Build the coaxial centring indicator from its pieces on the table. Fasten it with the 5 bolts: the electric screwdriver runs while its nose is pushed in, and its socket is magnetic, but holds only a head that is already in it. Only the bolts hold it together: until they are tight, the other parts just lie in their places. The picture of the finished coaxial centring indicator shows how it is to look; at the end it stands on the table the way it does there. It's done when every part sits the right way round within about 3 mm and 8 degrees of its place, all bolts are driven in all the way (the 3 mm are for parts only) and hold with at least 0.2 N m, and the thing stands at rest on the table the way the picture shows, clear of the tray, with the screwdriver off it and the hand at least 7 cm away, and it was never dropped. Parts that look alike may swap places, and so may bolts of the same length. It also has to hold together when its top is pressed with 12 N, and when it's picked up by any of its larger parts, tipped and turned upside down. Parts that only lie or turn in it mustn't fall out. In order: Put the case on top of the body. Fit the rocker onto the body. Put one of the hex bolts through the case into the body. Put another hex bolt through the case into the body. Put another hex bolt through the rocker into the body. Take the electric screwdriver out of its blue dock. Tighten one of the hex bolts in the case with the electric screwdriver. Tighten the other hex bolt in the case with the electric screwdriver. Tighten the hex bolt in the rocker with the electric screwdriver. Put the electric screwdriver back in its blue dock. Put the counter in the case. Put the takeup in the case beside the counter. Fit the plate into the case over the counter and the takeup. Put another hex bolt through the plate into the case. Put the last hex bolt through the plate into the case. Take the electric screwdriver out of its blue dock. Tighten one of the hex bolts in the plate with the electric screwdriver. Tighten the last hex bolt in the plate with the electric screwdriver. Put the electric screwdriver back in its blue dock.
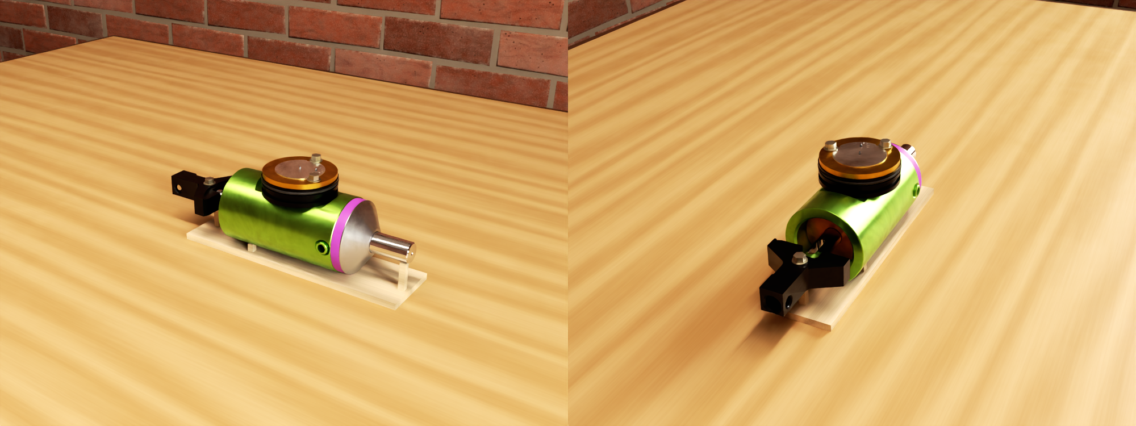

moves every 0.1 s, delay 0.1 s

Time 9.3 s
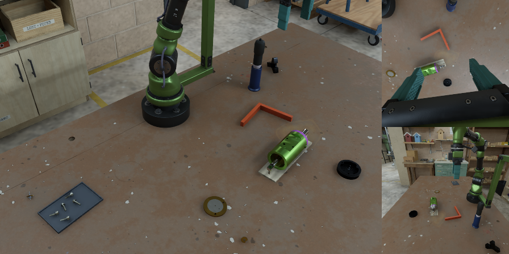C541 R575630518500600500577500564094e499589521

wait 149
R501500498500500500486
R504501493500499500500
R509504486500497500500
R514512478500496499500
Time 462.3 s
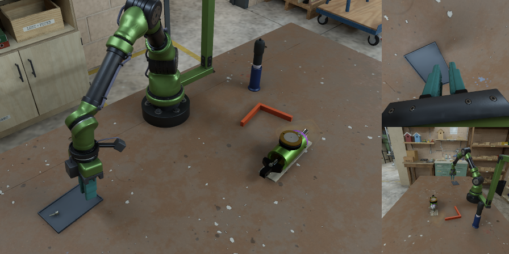C541 R427702413494600495552498414019e466606471

R464520495504516495500e479530476
R477518496502510497500
R489514498501505499500e496515488
R495509499
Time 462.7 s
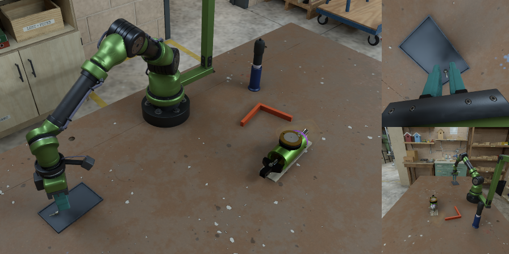C541 R414709412501600500533500406019e459616463

R499505499
R499502500e504502497
R500501500
R500501500
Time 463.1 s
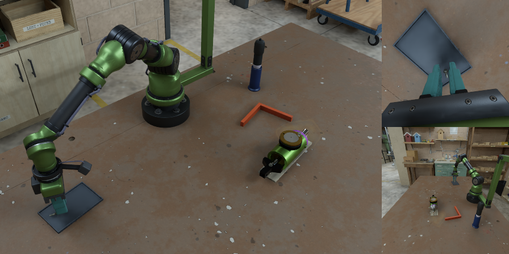C541 R413711411500600500532500405019e460617461

hold
hold
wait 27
R500501500500501500496
R500506500
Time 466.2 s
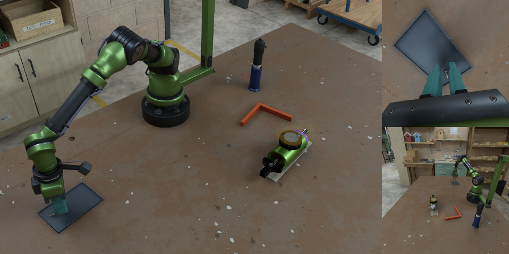C541 R413711411500600500532500405019e460617461

R499510501500501500500
R500511501500501500506
R500509501
R500507500
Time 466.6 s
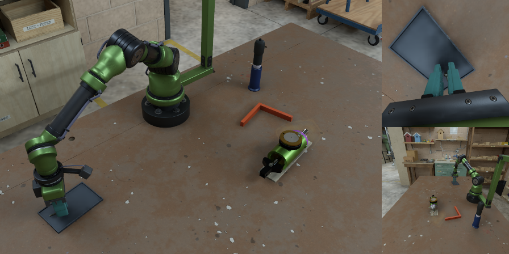C541 R413716412500600500531500405015e460619460

R500505500
R500504499
hold
R500502500500500500485
hold
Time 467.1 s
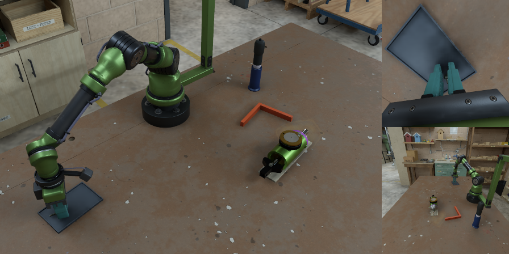C541 R413717412500600500531500405015e459620460

hold
hold
hold
hold
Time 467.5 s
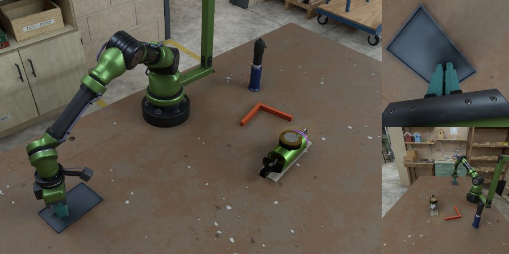C541 R413717412500600500531500405008e459620460

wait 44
R501497500
R501489500
R505478501500500499500
R512468502501500498500
R527468505502500495500
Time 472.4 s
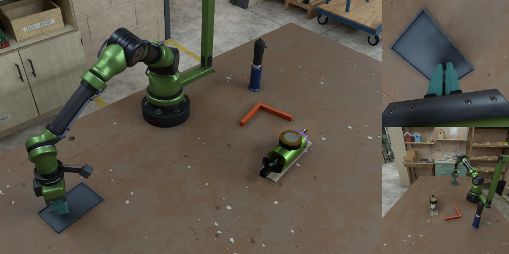C541 R415711412501600500531500405008e462615463

R543473507503499493500
R553479509504499491500
R556483509505499490500
R556487509505499490500
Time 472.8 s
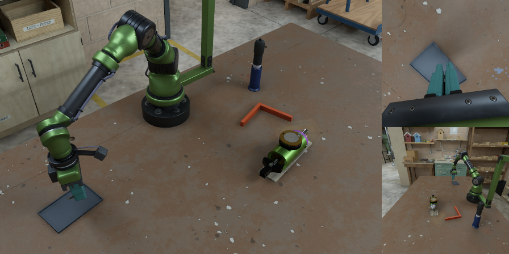C541 R433699415511599504532500405008e469607469

R557490509505499489500
R558491510505500488500
R558492511505500488500
R558492511505499488500
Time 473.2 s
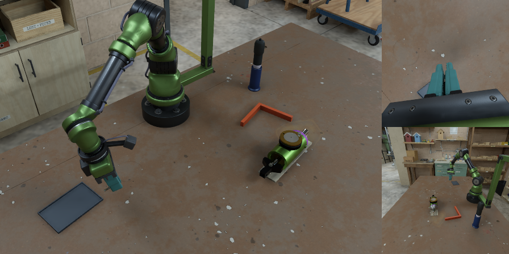C541 R457695419527596511533502405008e475603473

R558491511504499487500
R558491511504499487500
R558492511505499487500
R557492512505499487500
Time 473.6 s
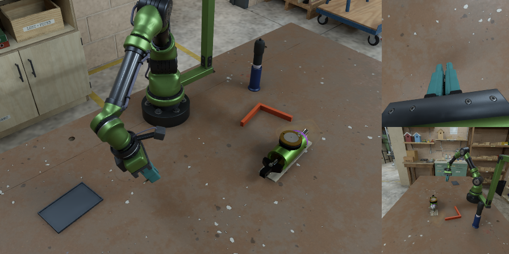C541 R482692423543588517534501406008e479600476

R557491513505499486500
R556490513505500486500
R556490514505500486500
R554490517505499486500
